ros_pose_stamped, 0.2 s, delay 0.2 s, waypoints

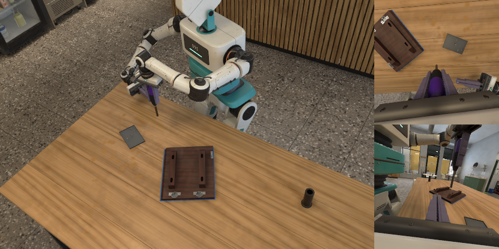R 377 -128 136, -9 99 -7, 100 9 0, 2. L 437 10 265, 0 0 -100, 38 -92 0, 31. Base. Camera 974 1223 1479, -34 -59 -74, -80 59 -10
right_pose: {position: {x: 0.3771, y: -0.1285, z: 0.1363}, orientation: {x: -0.493, y: -0.539, z: -0.462, w: 0.503}}
right_gripper: {position: 0.0017}
left_pose: {position: {x: 0.4369, y: 0.0095, z: 0.2647}, orientation: {x: 0.981, y: 0.194, z: -0.002, w: 0.000}}
left_gripper: {position: 0.0314}
base: {forward: 0.0000, left: 0.0000, turn_left: 0.000}

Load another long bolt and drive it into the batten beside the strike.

right_pose: {position: {x: 0.3769, y: -0.1287, z: 0.1360}, orientation: {x: -0.493, y: -0.539, z: -0.462, w: 0.503}}
right_gripper: {position: 0.0009}
left_pose: {position: {x: 0.4174, y: -0.0365, z: 0.2737}, orientation: {x: 0.982, y: 0.190, z: -0.001, w: 0.002}}
left_gripper: {position: 0.0236}
base: {forward: 0.0001, left: 0.0000, turn_left: 0.001}
